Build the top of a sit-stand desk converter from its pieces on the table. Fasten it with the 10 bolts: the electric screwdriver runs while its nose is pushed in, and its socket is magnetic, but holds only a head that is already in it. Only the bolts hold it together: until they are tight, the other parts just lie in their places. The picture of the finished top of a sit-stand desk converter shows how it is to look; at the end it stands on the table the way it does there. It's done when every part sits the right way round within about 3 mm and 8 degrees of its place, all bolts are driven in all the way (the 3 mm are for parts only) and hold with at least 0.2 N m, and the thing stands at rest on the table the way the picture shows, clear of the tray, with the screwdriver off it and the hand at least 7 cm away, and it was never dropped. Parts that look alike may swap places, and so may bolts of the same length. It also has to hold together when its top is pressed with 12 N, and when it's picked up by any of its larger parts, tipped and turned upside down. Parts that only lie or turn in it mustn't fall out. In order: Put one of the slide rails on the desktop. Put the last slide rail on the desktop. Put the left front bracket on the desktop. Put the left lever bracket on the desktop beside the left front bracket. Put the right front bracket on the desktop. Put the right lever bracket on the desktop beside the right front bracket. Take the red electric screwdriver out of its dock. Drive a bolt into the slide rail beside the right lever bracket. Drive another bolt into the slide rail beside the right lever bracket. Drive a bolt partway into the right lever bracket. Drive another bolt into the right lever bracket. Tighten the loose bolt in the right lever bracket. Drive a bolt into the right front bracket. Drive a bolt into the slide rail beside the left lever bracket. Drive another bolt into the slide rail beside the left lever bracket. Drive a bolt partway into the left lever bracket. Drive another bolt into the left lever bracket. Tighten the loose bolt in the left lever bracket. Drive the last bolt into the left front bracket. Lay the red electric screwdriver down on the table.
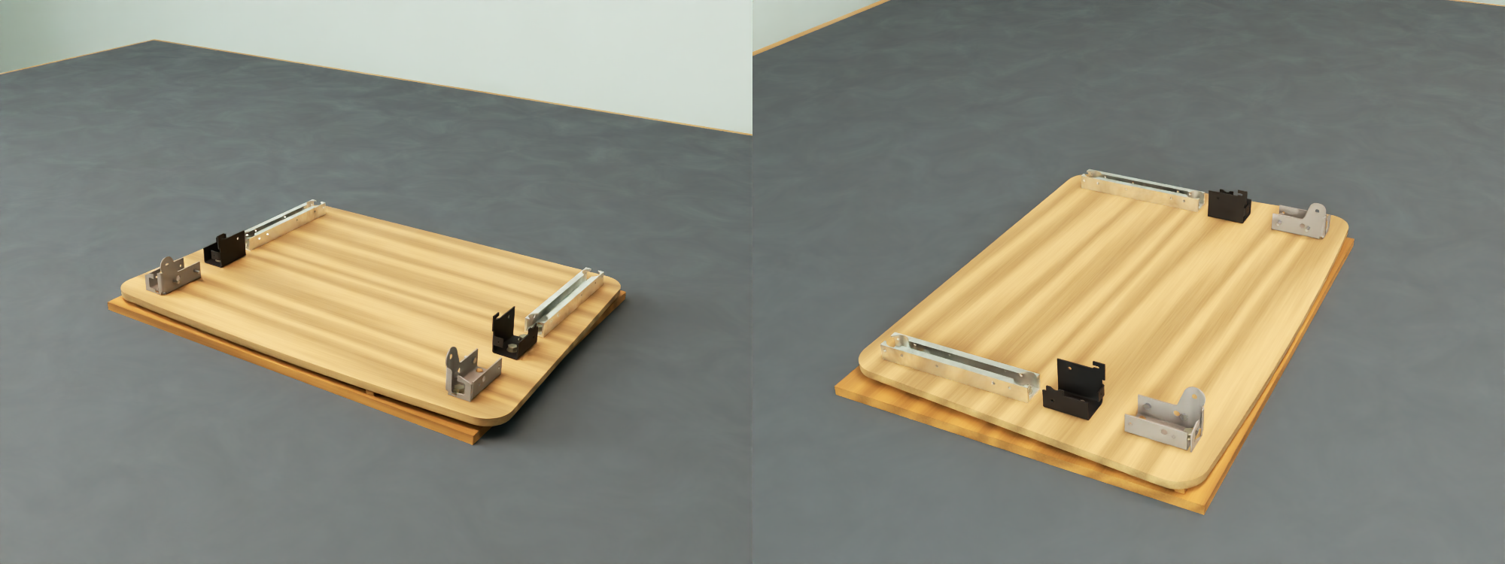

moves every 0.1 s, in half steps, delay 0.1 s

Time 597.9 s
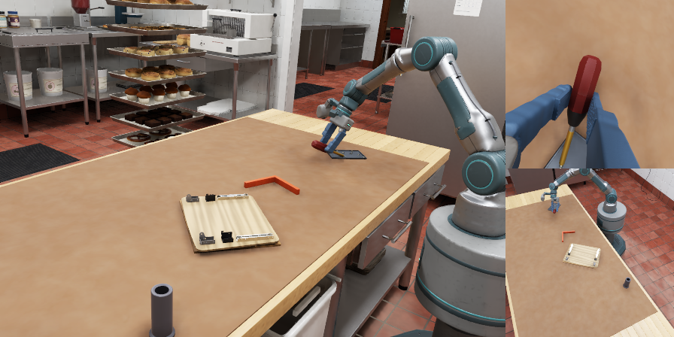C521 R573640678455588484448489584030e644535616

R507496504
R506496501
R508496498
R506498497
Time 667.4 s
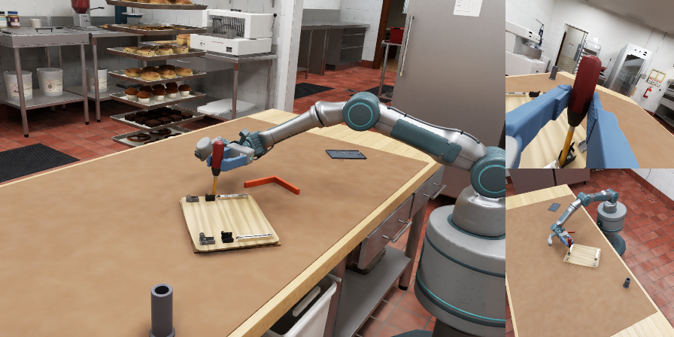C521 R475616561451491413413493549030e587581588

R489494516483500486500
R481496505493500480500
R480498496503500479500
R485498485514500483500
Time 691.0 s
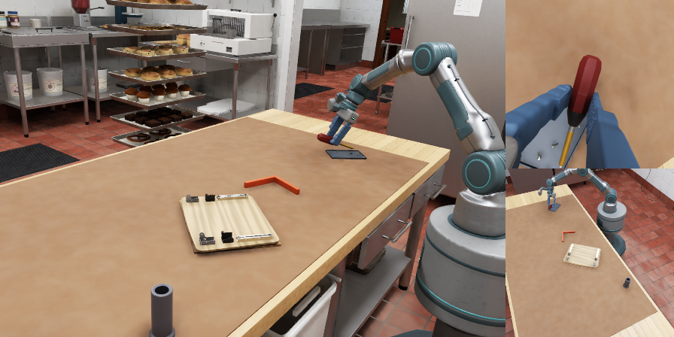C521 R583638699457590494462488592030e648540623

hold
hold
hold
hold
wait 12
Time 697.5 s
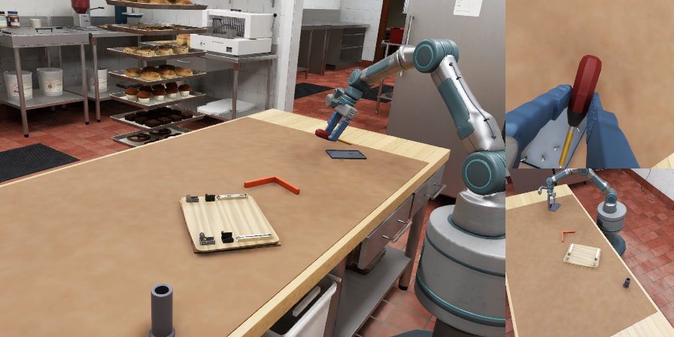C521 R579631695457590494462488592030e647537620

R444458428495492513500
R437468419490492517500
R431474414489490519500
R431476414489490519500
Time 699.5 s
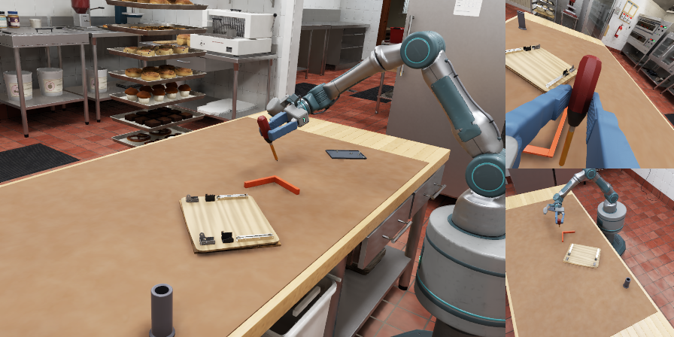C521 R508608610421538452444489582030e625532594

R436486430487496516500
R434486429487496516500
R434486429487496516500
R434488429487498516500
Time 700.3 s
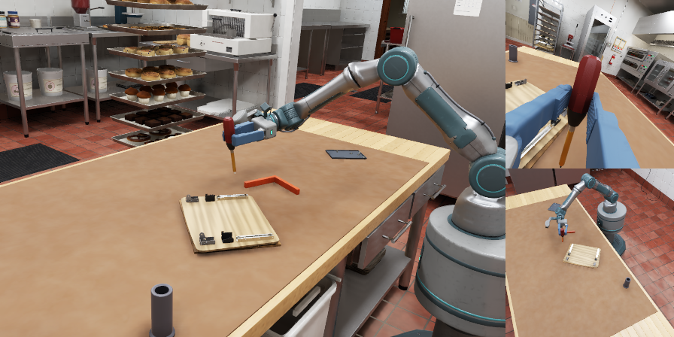C521 R481604582419514443442493581030e609543587

R432490433486500513500
R436490434484500512500
R438492435484500512500
R438492438487500511500
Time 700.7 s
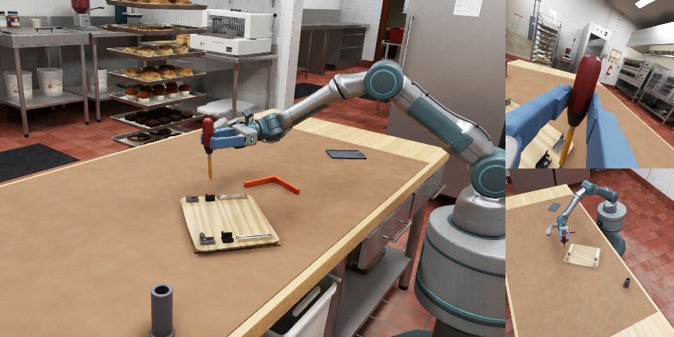C521 R466603568419501442442497581030e598552581

R443496446488502509500
R460502464490502506500
R478510481
R494514494
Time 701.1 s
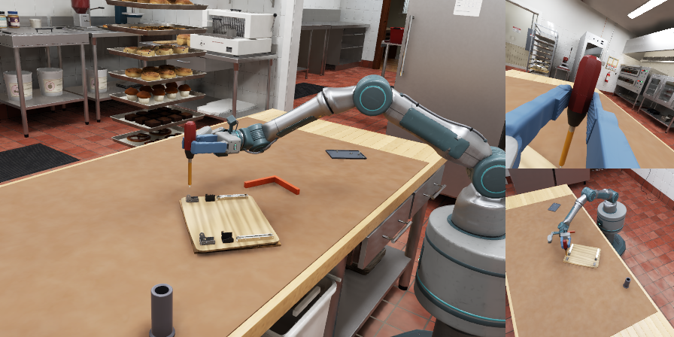C521 R454604558419493442442500582030e590564575

R501516498
R504514500
R503508499
R503502499
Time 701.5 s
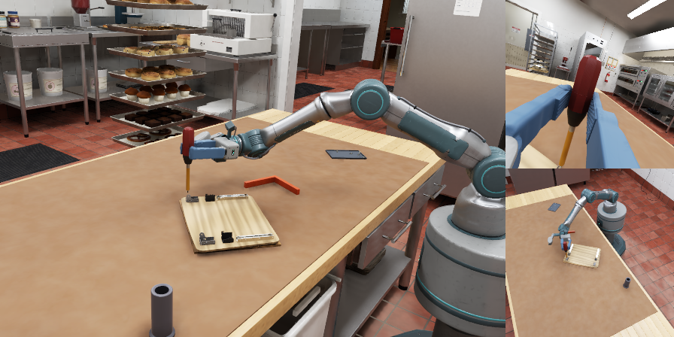C521 R454607557419492442442500582030e589566575

hold
hold
hold
hold
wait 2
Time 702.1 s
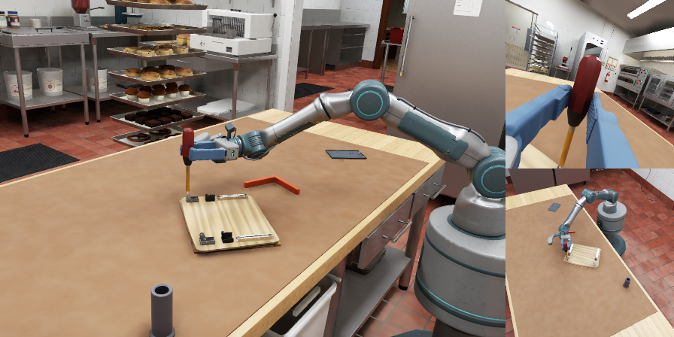C521 R454608557419492442442500582030e589566575

R503494502499500502500
hold
hold
R503496499
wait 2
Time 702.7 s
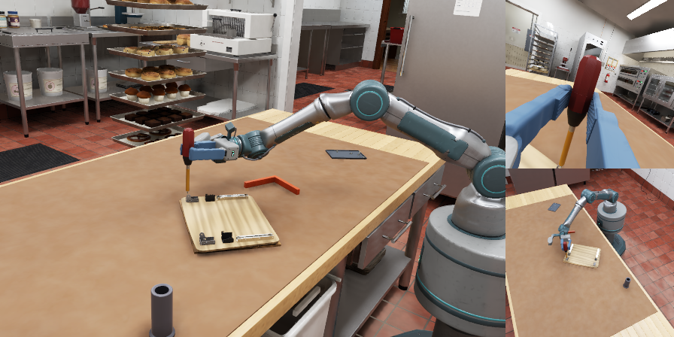C521 R454608557419492442442500582030e589567575

hold
hold
hold
hold
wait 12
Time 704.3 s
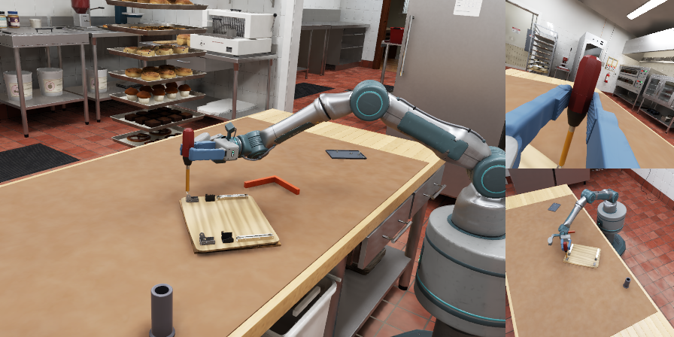C521 R454608557419492442442500582030e589567575

hold
hold
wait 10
R505496503
R507496504
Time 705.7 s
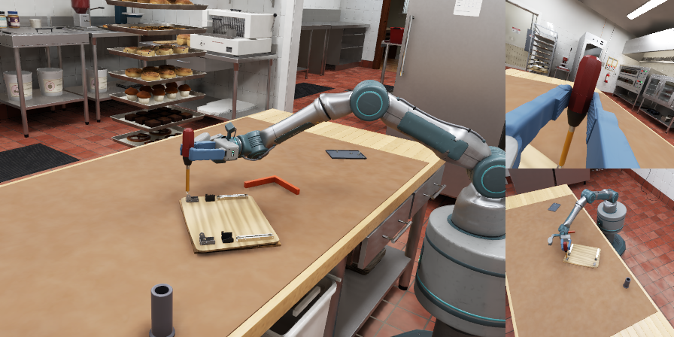C521 R454608557419492442442500582030e589567575

R507504504
R503512502
R502518501
R502516501
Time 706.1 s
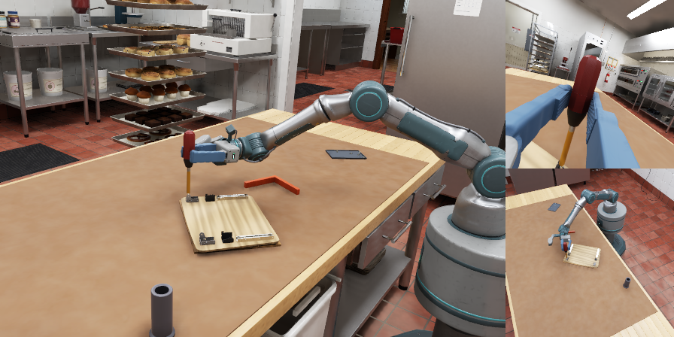C521 R455611558419492442442500582030e588567576

R503512499
R503508499
R504506497
R503504499
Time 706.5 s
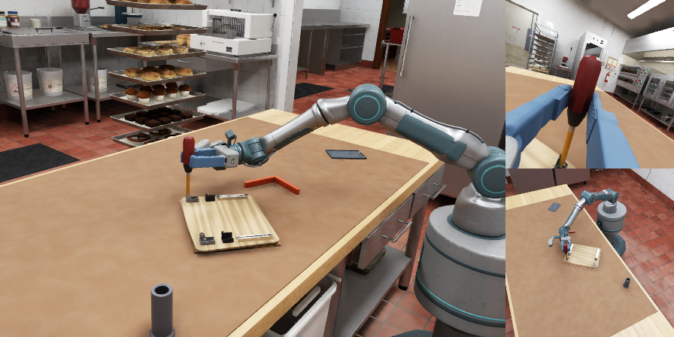C521 R454614558419492442442500582030e587570576

R503502499
R503502499
R504504500
R504502500
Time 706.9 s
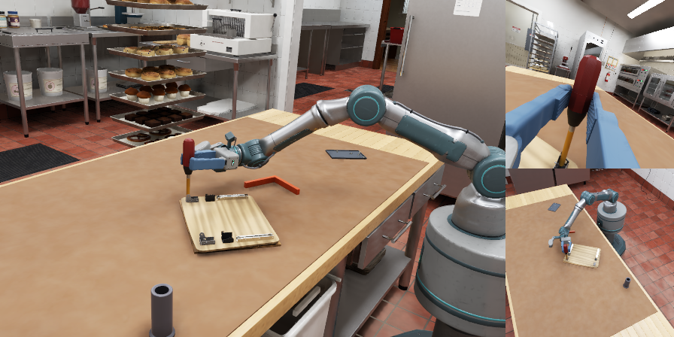C521 R454616558419492442442500582030e587571576

R504498500
hold
hold
hold
hold
R504498500
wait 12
R503502499
R503504499
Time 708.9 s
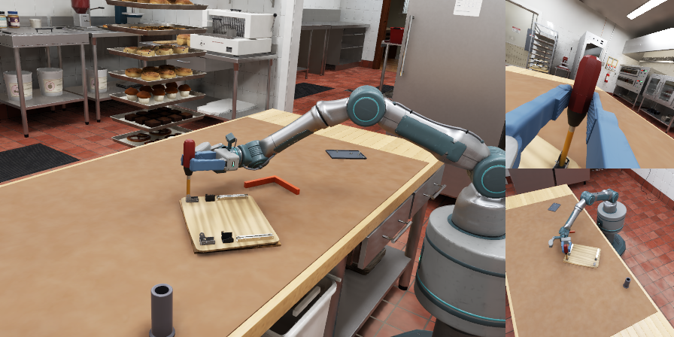C521 R455616558419491442442499582030e587571576

R503504499
R503504499
hold
hold
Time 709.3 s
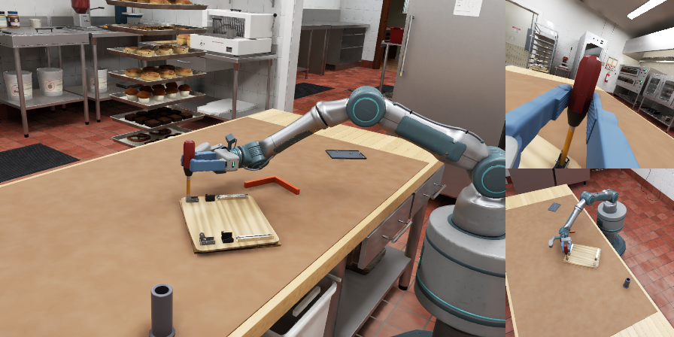C521 R455617558419491442442499582030e587571576

hold
R505502498
R504502500
hold
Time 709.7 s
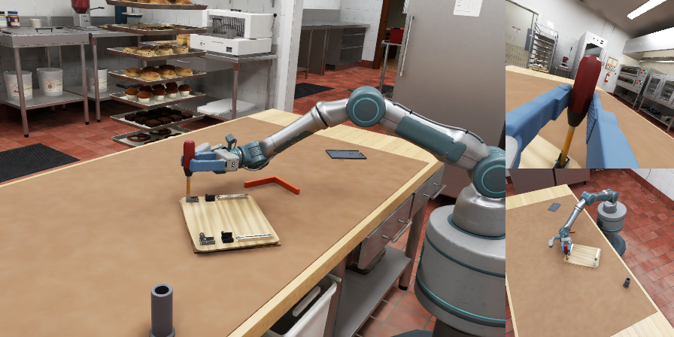C521 R455617558419491442442499582030e587571576

hold
hold
hold
hold
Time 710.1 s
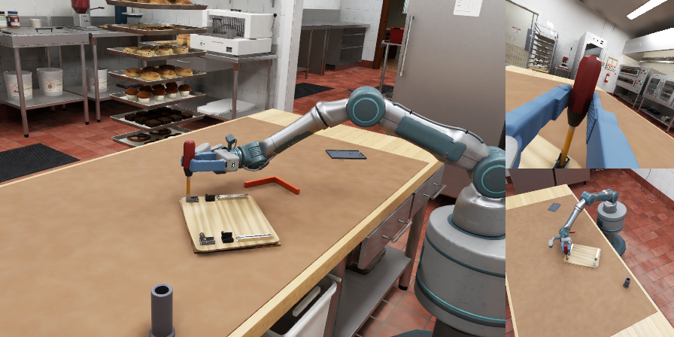C521 R455617558419491442442499582030e587572576

R503504499
hold
hold
hold
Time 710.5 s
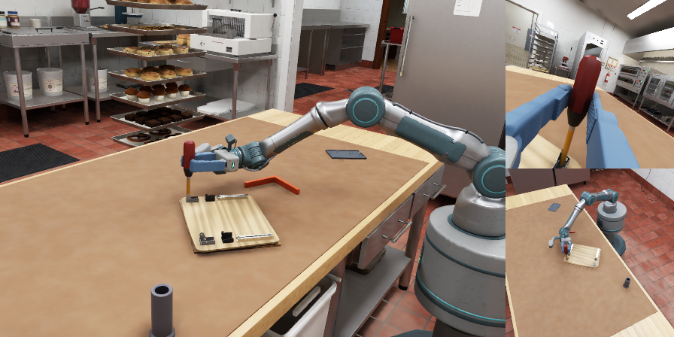C521 R455617558419491442442499582030e587572576

hold
hold
hold
hold
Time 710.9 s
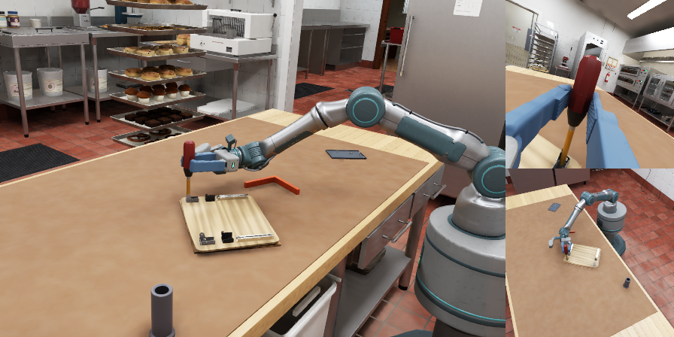C521 R455617558419491442442499582030e587572576

hold
R504502500
hold
R503504499
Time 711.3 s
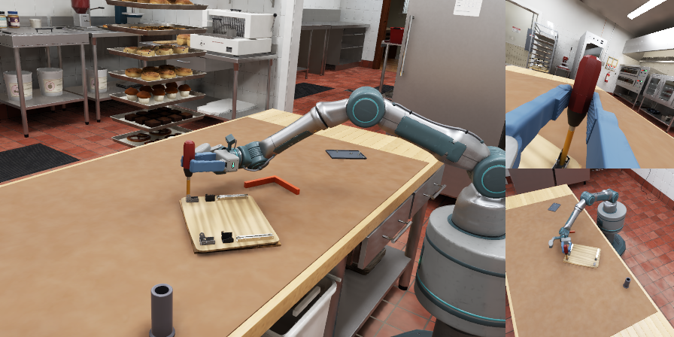C521 R455617558419491442442499582030e587572576

hold
hold
hold
hold
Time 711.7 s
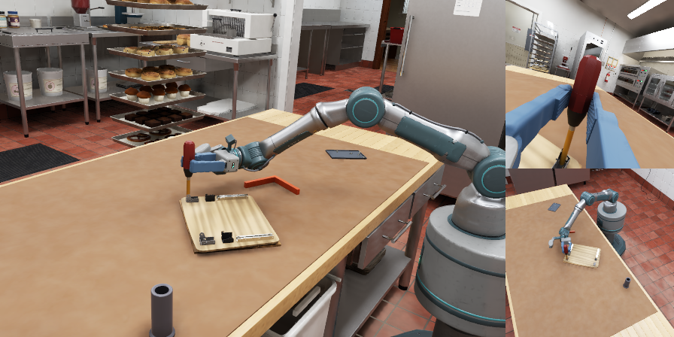C521 R455617558419491442442499582030e586572576

hold
hold
R504502500
hold
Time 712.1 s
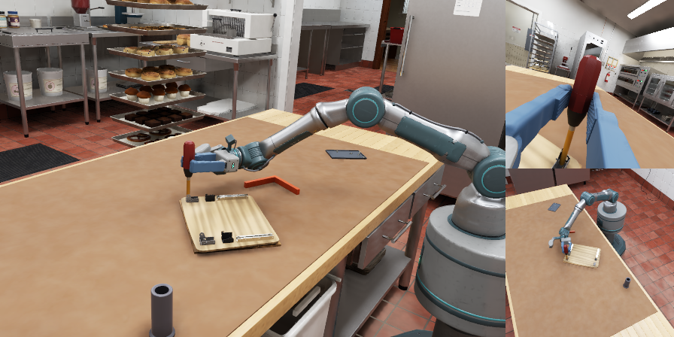C521 R455617558419491442442500582030e586572576

hold
R503504499
R503504499
hold
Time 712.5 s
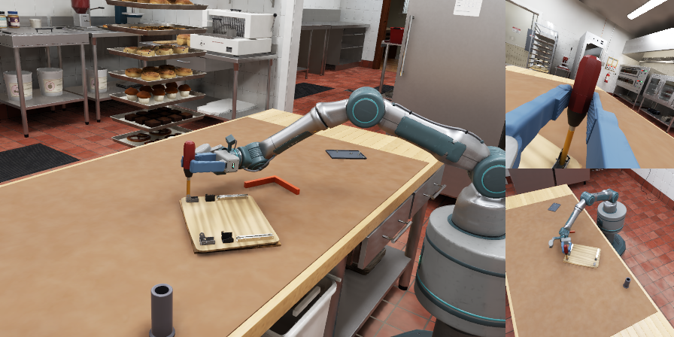C521 R455617558419491442442499582030e586572576

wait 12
R503500499
R502496501
R503492504496500500500
R506490510489500503500
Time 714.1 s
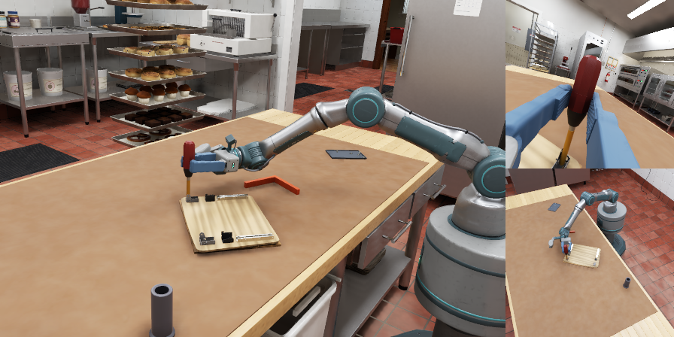C521 R455617558419492442442500582030e586572576

R509490517484500507500
R510490519482500508500
R511490517484500507500
R509490512490500506500
